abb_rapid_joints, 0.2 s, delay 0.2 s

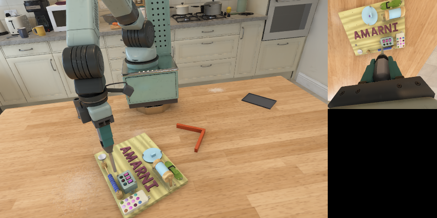R joints 27 39 16 99 -16 44 63, 487 -162 208, 0 -1 -100, 91 42 0, 34. Camera 945 -31 575, -84 8 -54, 13 99 -7
MoveAbsJ [26.7,39.4,16.4,98.9,-15.6,43.6,62.7], vmax, fine, tool0;
g_MoveTo 34.0;

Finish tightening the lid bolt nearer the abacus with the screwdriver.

MoveAbsJ [26.3,39.8,16.1,99.4,-15.7,42.7,63.1], vmax, fine, tool0;
g_MoveTo 0.5;
